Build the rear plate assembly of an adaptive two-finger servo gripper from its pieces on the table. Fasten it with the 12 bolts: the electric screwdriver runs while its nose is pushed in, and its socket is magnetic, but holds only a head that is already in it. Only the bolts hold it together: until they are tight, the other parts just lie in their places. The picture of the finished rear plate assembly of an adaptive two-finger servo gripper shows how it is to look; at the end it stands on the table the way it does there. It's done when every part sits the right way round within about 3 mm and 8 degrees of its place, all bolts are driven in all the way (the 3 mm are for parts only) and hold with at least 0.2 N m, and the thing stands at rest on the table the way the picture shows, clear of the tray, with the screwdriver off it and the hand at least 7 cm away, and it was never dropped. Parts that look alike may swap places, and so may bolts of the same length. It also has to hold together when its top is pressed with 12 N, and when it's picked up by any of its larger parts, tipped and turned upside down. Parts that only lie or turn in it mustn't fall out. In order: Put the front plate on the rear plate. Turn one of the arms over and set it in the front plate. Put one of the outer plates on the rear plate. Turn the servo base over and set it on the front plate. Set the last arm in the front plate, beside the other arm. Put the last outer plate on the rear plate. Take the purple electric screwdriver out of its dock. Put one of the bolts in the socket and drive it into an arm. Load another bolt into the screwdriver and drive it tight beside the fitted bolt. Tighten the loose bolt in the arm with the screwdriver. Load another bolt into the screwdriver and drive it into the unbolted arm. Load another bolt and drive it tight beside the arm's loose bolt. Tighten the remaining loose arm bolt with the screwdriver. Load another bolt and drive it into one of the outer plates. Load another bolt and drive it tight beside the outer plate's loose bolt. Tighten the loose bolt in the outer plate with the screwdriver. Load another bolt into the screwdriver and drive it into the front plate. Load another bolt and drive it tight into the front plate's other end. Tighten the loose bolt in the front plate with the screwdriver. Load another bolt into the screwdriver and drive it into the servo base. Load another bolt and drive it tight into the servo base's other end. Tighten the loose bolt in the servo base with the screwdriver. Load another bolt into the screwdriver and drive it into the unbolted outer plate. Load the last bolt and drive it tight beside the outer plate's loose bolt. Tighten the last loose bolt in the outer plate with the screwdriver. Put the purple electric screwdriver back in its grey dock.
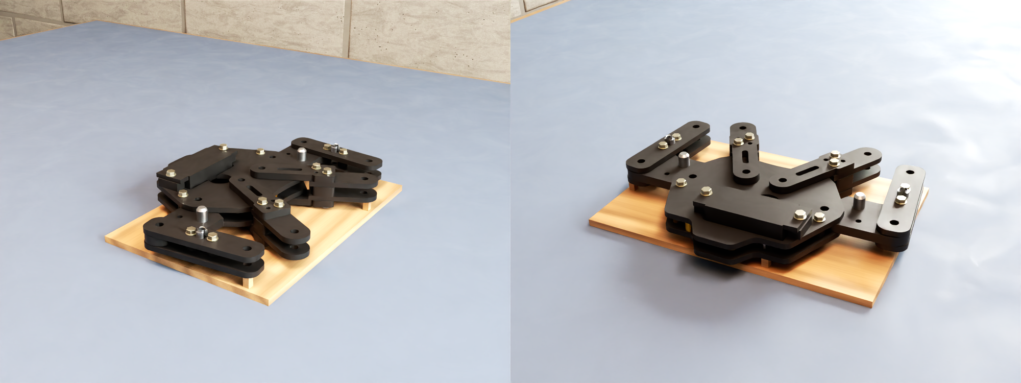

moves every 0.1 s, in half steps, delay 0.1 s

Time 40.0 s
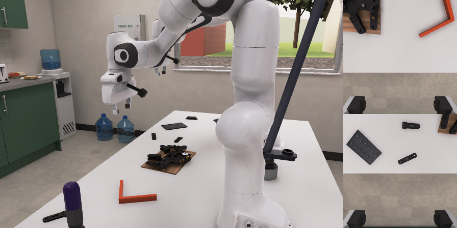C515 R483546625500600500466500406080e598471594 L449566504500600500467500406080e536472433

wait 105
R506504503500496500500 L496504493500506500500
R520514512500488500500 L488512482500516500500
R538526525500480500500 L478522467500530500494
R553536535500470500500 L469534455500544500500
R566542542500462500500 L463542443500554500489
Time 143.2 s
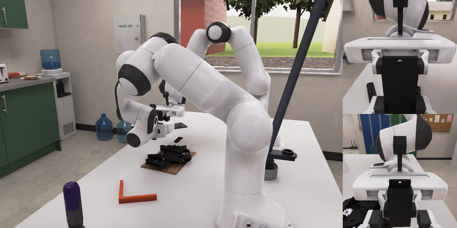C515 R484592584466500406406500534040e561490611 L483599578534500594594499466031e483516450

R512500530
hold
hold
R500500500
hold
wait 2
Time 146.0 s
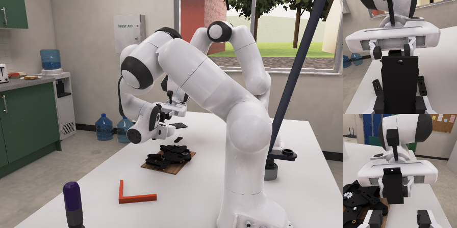C515 R487593591466508406407485532040e564488612 L485601576534511594591524465031e486510451

R512506514538492534500 L528512472489518576500
R513506511538490534500 L526514472489524576500
R513508511538488534503 L523514472487528577500
R514508513538486532500 L525512471488532575500
R512508514538484532500 L525512471487536573500
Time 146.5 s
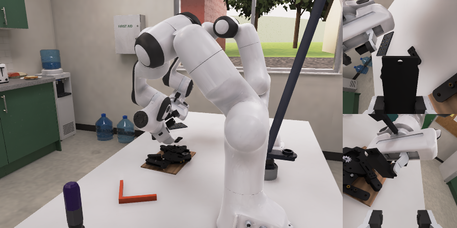C515 R491595594468529410416447513040e570483608 L491604568531542585546572447031e499497454

R514510513538482532500 L524514469485540569500
R513510511537480530496 L525514471484544568500
R513508511538480529500 L524514469485548565500
R516508512537478528500 L524512469483552561500
R516508512536474529500 L525510471481556558500
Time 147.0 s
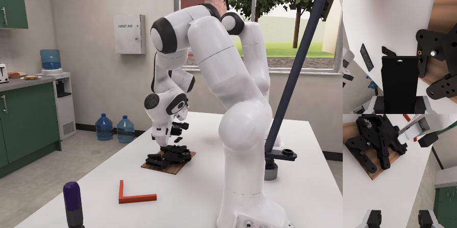C515 R495597598471550418437426477040e576479604 L497608559525570567472571435031e511490458

R514508513535472527500 L526512472481558553500
R513508511536472526500 L525514471480560552500
R512508514536470524500 L524514469480564547500
R514508513535468522503 L526512468477566542500
R514508513534468521500 L525512466474568536500
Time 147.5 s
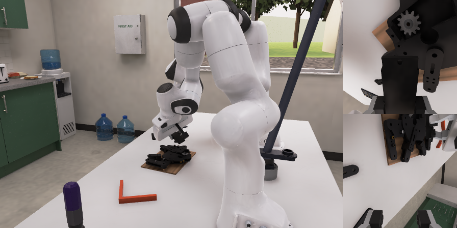C515 R498600601475568431468427439039e582476601 L503611551515590541414532461031e524485461

R513508511534466521500 L528510467474570532500
R514508513533464519495 L524512469474566528500
R512506514532462517500 L522514473476562522500
R514506513533462514500 L517516477478552514500
R514506513532462513500 L514516484482538509500
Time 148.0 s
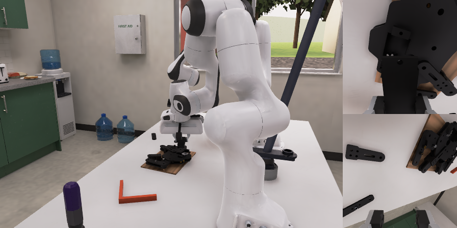C515 R502602605481583447506447415037e586474598 L510614543504599512402502519031e534483461

R514508513529460512500 L510516490487526505500
R514510513528458510500 L505520493490518503500
R514508513530456509500 L503518496495510503500
R514506513529458507500 L504516498
R514506513528458506500 L502510499
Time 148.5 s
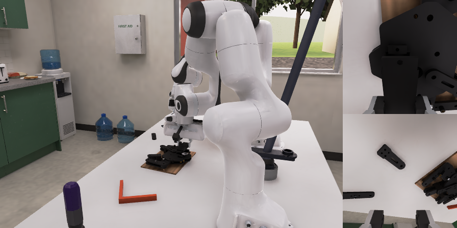C515 R506604609488593466545475414037e589474596 L512619540500600500409500542031e534484465

R512506514527456504500
R512508514525456500503
R513506516524456498500
R514506513521460498500
R510504510519468497500
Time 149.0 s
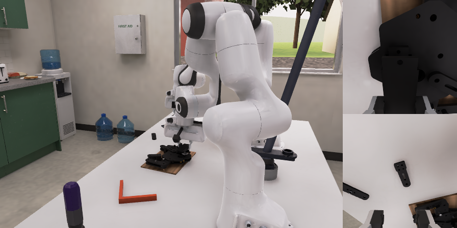C515 R509605613496599487578495437038e590473596 L512620540500600500409500542031e534485465

R506504508514476497496
R506502506510482497500
R506502503506486499500
R505502504504490500500
R502502504504494498500
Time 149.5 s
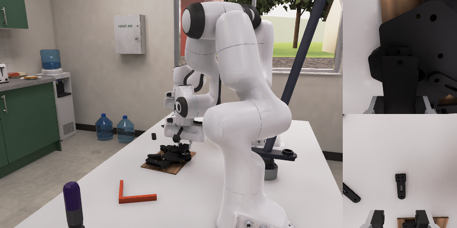C515 R511606615499600498590500456036e591473596 L512620540500600500409500542031e534485465

R501500502
hold
hold
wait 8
L500502500
L500510500
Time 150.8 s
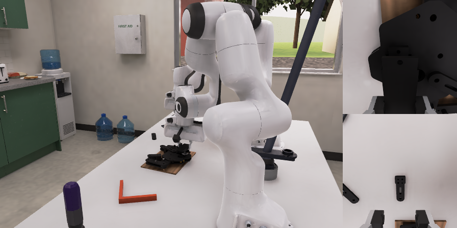C515 R512606615500600500591500458036e591473596 L512620540500600500409500542031e534485465

L502518499
L502518499
L502514499
L500510500
L500508500
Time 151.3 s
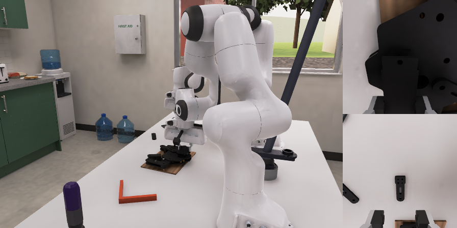C515 R512606615500600500591500458036e591473596 L513624540500600500409500542031e533487468

L500506500
L500506500
hold
L500504500
L501504502
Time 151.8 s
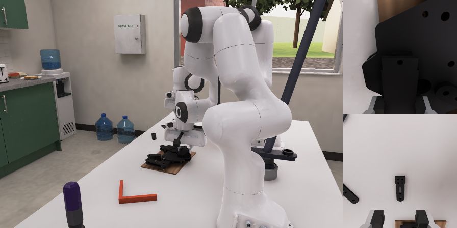C515 R512606615500600500591500458036e591473596 L513626540500600500409500542031e533488469

L500504500
hold
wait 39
R499502498 L500502500500500500514
R495506487 L500502500500500500508
R490514473
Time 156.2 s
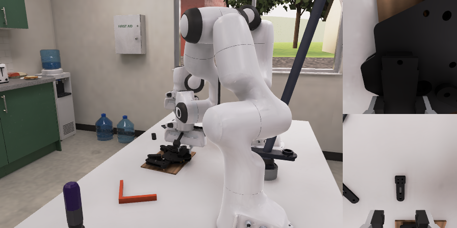C515 R512606615500600500591500458036e590473596 L513626540500600500409500542031e533488469

R486526462
R484536457
R486540460
R491540471 L500496500
R496536484 L500482500
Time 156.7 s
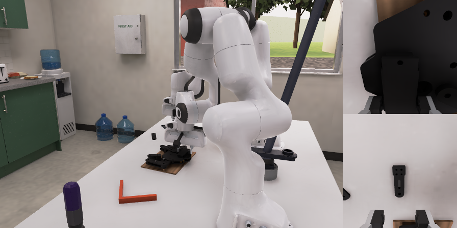C515 R508614606501600500591500458036e582476596 L513627540500600500409500542039e533488470

R498528492 L498464501
R499520498 L497442499
R500516500 L498428496499498498500
R498510501 L486428487503482496500
R500504500 L472438474503464494500
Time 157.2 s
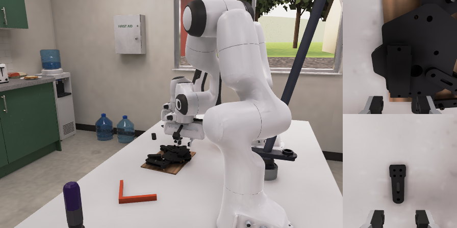C515 R507621604500600500591500458036e575479596 L512615540500600500409500541039e535482461

L462458463504452491500
L462478463504450491500
L460494460502448490500
L460498460502448490500
L460498460502450490500
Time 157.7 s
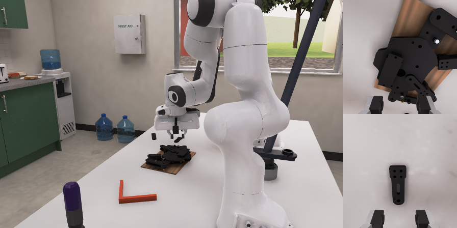C515 R507621604500600500591500458036e574479596 L503605531506600505400506501039e537477450

L459494461502450487500
L459494461501450486500
L459496461500450487500
L457496462498450488500
L454496461498450488500
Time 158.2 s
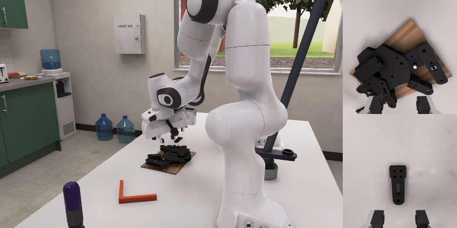C515 R507621604500600500591500458036e574479596 L492604520514598512413518455039e535475445

L457496462497452486500
L458496464496452484500
L457496466496450484500
L456498464496450484500
L456498464495452482500
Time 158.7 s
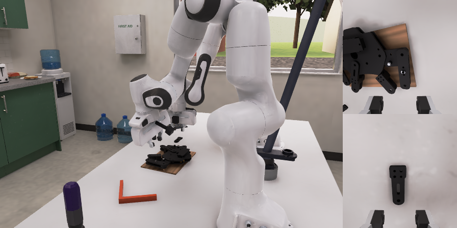C515 R507621604500600500591500458036e574479596 L481603510521596517446526420039e533475442

L458496464495452482500
L459496461493452483500
L460496458492454481500
L460496458491454480500
L460494458491454480500
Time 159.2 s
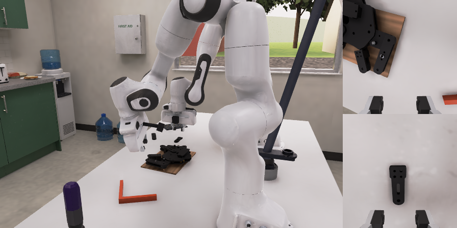C515 R507621604500600500591500458036e574479596 L469603500527593523492526404039e529475440

L464496458491454480500
L464498458491454480500
L468500458490456478500
L468498456489458479500
L471496463491464482500
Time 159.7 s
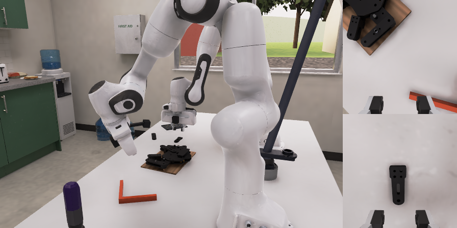C515 R507621604500600500591500458036e574479596 L460602488534590529539515409039e524476439

L478498471492472486504
L484498479494480489500e492504506
L486498482495484491500
L490498490496488493497
L494500492497492495500
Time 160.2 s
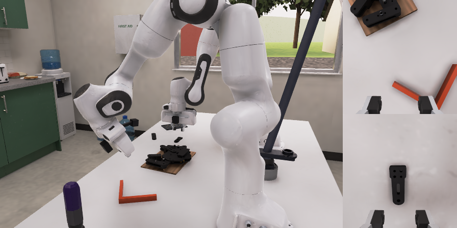C515 R507621604500600500591500458036e574479596 L454601481538587532562502421043e521478439

L498500496499496498500
L499500498
hold
hold
hold
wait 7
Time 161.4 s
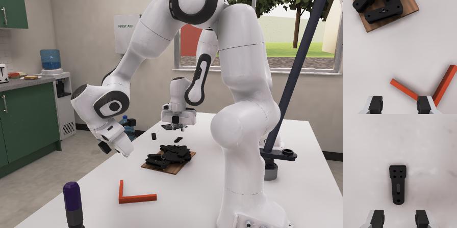C515 R507621604500600500591500458036e574479596 L453601480538587532565500424040e521478439

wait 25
R499506498
R497520499
R496534500500498500500
R496538502
R498536501
R500532500
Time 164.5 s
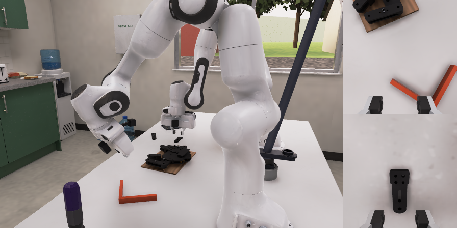C515 R507627604500600500591500459036e568483597 L453601480538587532565500424040e521478439

R500526500
R500518500
R498514501
R498510501
R500508500
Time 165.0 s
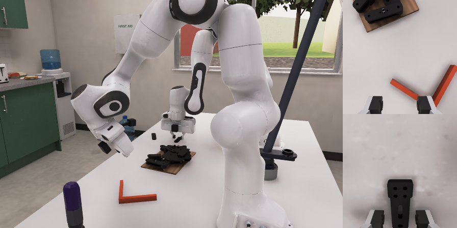C515 R506634604500600500591500459036e562487598 L453601480538587532565500424040e521478439

R500506500
R500506500
R500506500
hold
hold
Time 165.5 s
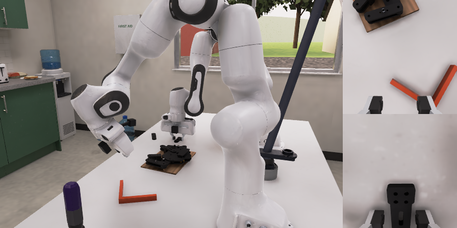C515 R506635604500600500591500459036e560488598 L453601480538587532565500424040e521478439

hold
R500500500500500500495
hold
hold
R500500500500500500495
hold
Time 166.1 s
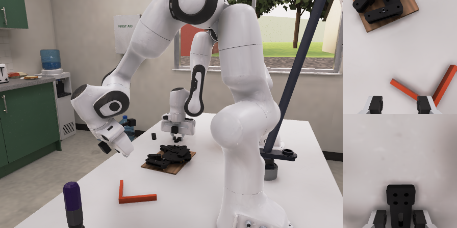C515 R506636604500600500591500459026e560488598 L453601480538587532565500424040e521478439

R500500500500500500495
hold
R500500500500500500495
hold
hold
R500494500
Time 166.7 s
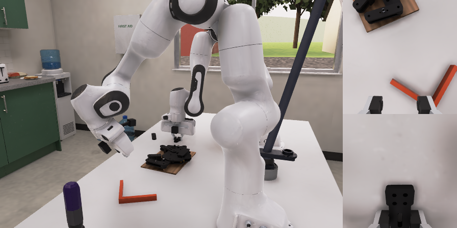C515 R506636604500600500591500459021e560488598 L453601480538587532565500424040e521478439

R502482499
R500470500
R500462500
R500464500
R500470500
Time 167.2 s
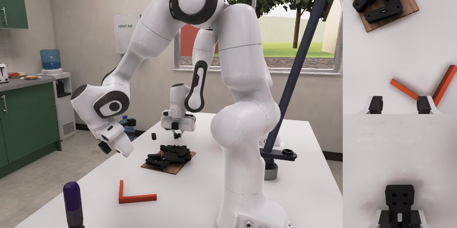C515 R507629604500600500591500459021e565484598 L453601480538587532565500424040e521478439

R500482500
R500492500
hold
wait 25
R500490500500498500500
R501474497
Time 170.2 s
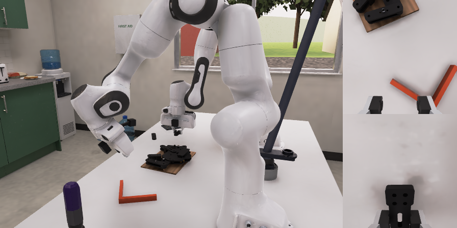C515 R507626604500600500591500459021e569482597 L453601480538587532565500424040e521478439

R498460488500490500500
R492458468500474500500
R487462450500458500500
R484474436500448500500
R481486431500442500500
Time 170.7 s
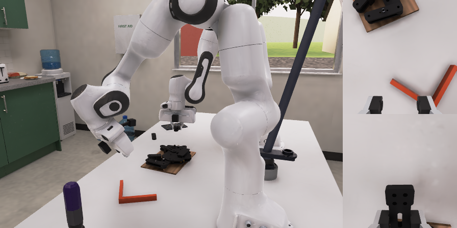C515 R505617597500600500597500477021e577477595 L453601480538587532565500424040e521478439

R481494431500440500500
R481498431500440500500
R482500428497440499500
R482502428499440498500
R482500432500440500500e483508482
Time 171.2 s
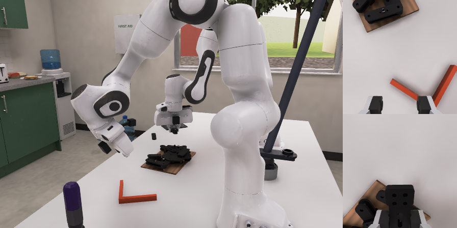C515 R500615578500600500594500533021e575478591 L453601480538587532565500424040e521478439

R482500432498440501500
R483500430498440501500
R482500428500440500500
R482500428500440500500
R482500428498440501500
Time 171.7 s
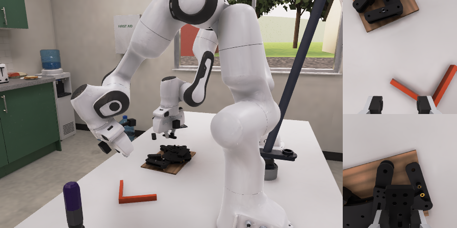C515 R495615560501600500561499580021e570481588 L453601480538587532565500424040e521478439

R483500430498442501500
R484502436498446501500
R484506445498452501500
R487510455500462500500
R492512464500470500500
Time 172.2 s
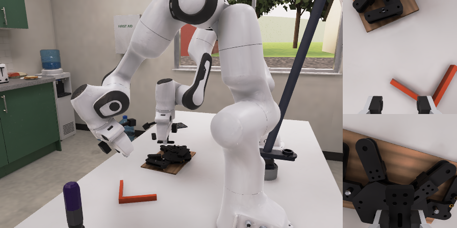C515 R491616542500600500512500599021e564485585 L453601480538587532565500424040e521478439

R497512472498478501500
R498516483498488501500
R498518492500494500500
R501516497
R500510500
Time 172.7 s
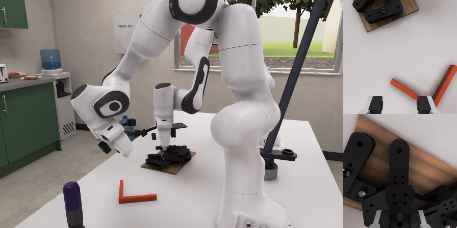C515 R489620535500600500493500600021e559489584 L453601480538587532565500424040e521478439

hold
hold
hold
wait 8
R500502500
R500512500
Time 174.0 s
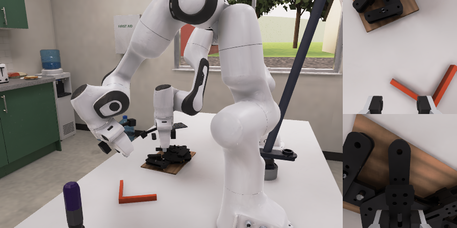C515 R489621535500600500493500600021e558490584 L453601480538587532565500424040e521478439

R502522499
R502524499
R500518500
R499512503
R501510502
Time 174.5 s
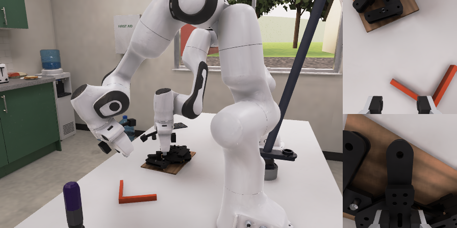C515 R490625535500600500493500600021e555492583 L453601480538587532565500424040e521478439

R500508500
R500506500
R500502500
hold
hold
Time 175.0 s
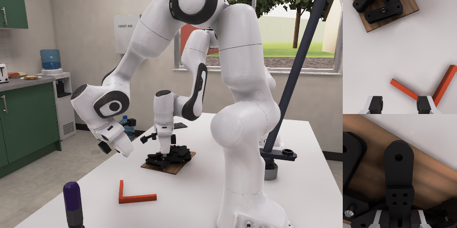C515 R490627535500600500493500600021e554493583 L453601480538587532565500424040e521478439

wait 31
R500500500500500500514
R500500500500500500508
hold
hold
R500498500
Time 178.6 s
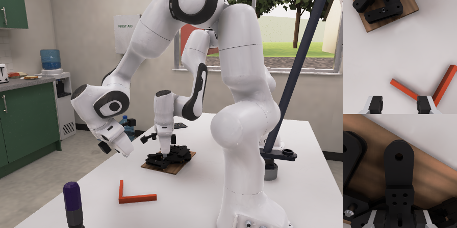C515 R490627535500600500493500600029e554493583 L453601480538587532565500424040e521478439

R500484500
R498466501500502500500
R496448505500504500500
R494438514500508500505
R488448545500524500500
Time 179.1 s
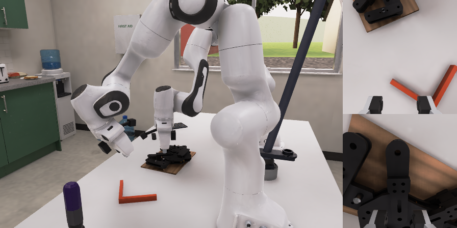C515 R489621536500600500495500600029e558490584 L453601480538587532565500424040e521478439

R483468579500542500503
R480484599499552498500
R479492602499554498500
R480498603500552500500
R480500603500552500503
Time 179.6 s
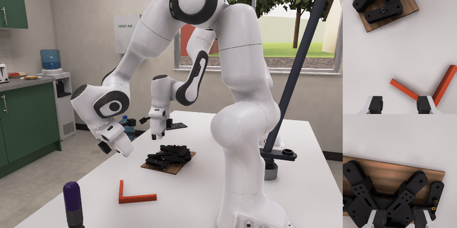C515 R485612556500600500532500595032e565484590 L453601480538587532565500424040e521478439

R481500601502552499500
R481504601502554499504e499502514
R479504602500552500500
R476502604500552500506
R474500604503552501500
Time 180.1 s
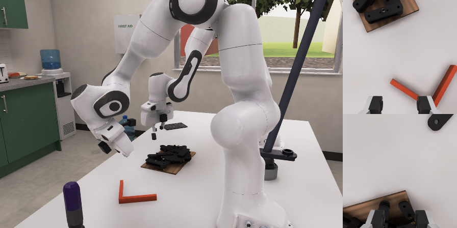C515 R480613583500600499573500568036e566484595 L453601480538587532565500424040e521478439

R475502602503552501500
R478506598500552500500
R482510594500548500500
R487514577500538500500
R492520557501528502505
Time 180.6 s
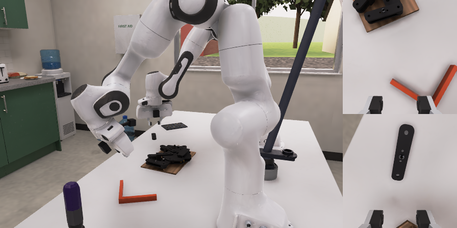C515 R474614611500600500597500525038e562487602 L453601480538587532565500424040e521478439

R496524534501518502500
R498526517500510500500
R498524505502504499497
R498520501
R498510496
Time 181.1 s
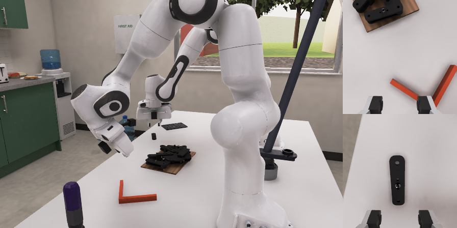C515 R472620619501600500600499509043e558491605 L453601480538587532565500424040e521478439

hold
R500500500
hold
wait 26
R500508500
R498526501500498500500
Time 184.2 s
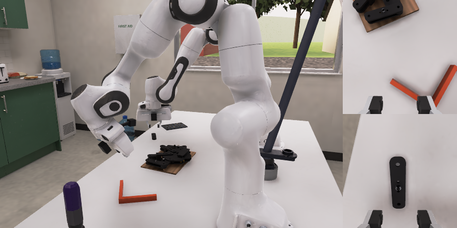C515 R472622619500600500600500509040e557492605 L453601480538587532565500424040e521478439

R497540499
R496544500
R497540499
R500532500500498500500
R500520500
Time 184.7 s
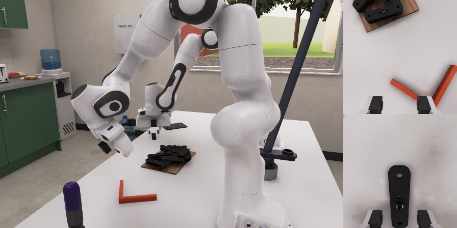C515 R472632619501600500599499510040e552498606 L453601480538587532565500424040e521478439

R500514500
R502512499
R502510499
R501506502
R499504503
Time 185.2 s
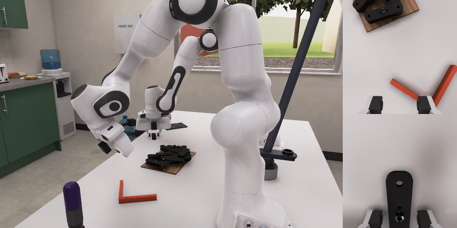C515 R472635619501600500599499511040e549500607 L453601480538587532565500424040e521478439

hold
R500502500
R500500500500500500495
hold
R500500500
R500500500500500500495
